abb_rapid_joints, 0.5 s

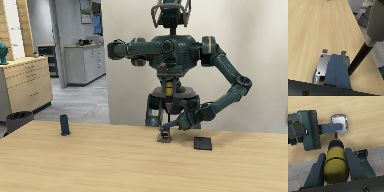R joints 97 10 -87 83 -83 95 73, 459 19 235, 0 0 -100, 0 -100 0, 35. L joints 56 31 -75 73 -50 57 -88, 483 5 70, -16 -89 -42, -98 17 -1, 0. Torso joints 360. Base. Camera 1529 115 530, -94 -19 -28, -19 98 -3
T_ROB_R: MoveAbsJ [97.2,9.8,-87.0,83.0,-83.4,95.1,73.5], vmax, fine, tool0;
T_ROB_R: g_MoveTo 34.7;
T_ROB_L: MoveAbsJ [56.0,30.5,-74.6,72.9,-49.6,57.4,-87.6], vmax, fine, tool0;
T_ROB_L: g_MoveTo 0.0;
Set_torso [360.1];
Set_base [0.0,0.0,0.0];

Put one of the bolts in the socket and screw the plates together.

T_ROB_R: MoveAbsJ [96.5,9.7,-87.5,83.0,-83.9,94.6,73.4], vmax, fine, tool0;
T_ROB_R: g_MoveTo 0.0;
T_ROB_L: MoveAbsJ [56.0,30.4,-74.6,72.6,-49.6,57.4,-87.6], vmax, fine, tool0;
T_ROB_L: g_MoveTo 1.8;
